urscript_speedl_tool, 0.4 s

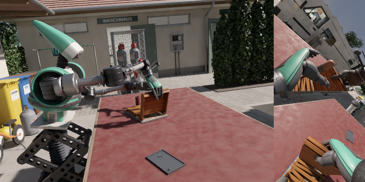R 106 317 1190, 2 95 32, 54 26 -80, 6, tips 18 39 124, 20 68 123, 1 53 125, -13 60 121, -29 103 103. L 65 283 1369, 37 0 -93, -93 0 -37, 96, tips 15 13 123, 21 -105 124, 4 -107 125, -13 -107 121, -28 -104 102. Base. Camera 481, -2 22 97, 100 9 0

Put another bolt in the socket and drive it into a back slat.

speedl(in_tool([0.000, 0.000, -0.007, 0.00, 0.00, 0.00]), a=5) # right
rq_move(255) # right
set_thumb([0.000, 0.000, 0.000]) # right
set_index([0.000, 0.000, 0.000]) # right
set_middle([0.001, -0.002, 0.001]) # right
set_ring([0.000, 0.000, 0.000]) # right
set_little([0.000, 0.000, 0.000]) # right
speedl(in_tool([0.000, 0.000, 0.000, 0.00, 0.00, 0.00]), a=5) # left
rq_move(0) # left
set_thumb([0.000, 0.000, 0.000]) # left
set_index([0.000, 0.000, 0.000]) # left
set_middle([0.000, 0.000, 0.000]) # left
set_ring([0.000, 0.000, 0.000]) # left
set_little([0.000, 0.000, 0.000]) # left
set_base([0.000, 0.000, 0.000])
